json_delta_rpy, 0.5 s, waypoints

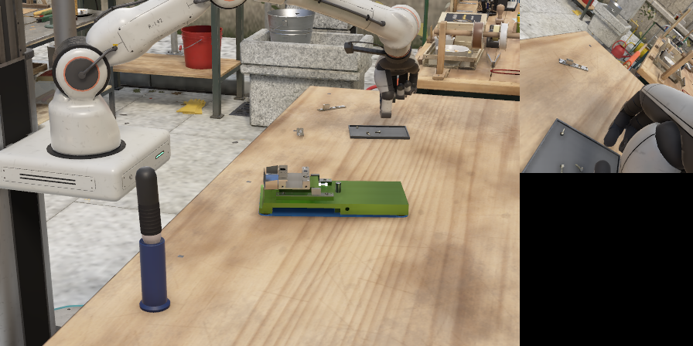R 639 491 808, 0 6 -100, -16 98 5, 13, tips 24 40 155, 25 85 157, 9 62 105, -14 57 94, -30 56 85. Base. Camera 948 -1615 1415, -27 90 -34, 96 29 0

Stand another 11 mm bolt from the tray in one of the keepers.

{"arm": {"position": {"x": 3.4, "y": -8.3, "z": -7.0}, "rotation": {"roll": -2.9, "pitch": -0.1, "yaw": 9.2}, "grip": 0.00, "thumb": {"thumb_x": 1.5, "thumb_y": 14.5, "thumb_z": -4.3}, "index": {"index_x": 2.5, "index_y": -14.1, "index_z": -5.9}, "middle": {"middle_x": 0.0, "middle_y": -0.1, "middle_z": -3.6}, "ring": {"ring_x": 0.0, "ring_y": 0.5, "ring_z": -3.0}, "little": {"little_x": 1.0, "little_y": 0.0, "little_z": -3.0}}, "base": {"forward": 0.1, "left": 0.1, "turn_left": 0.0}}
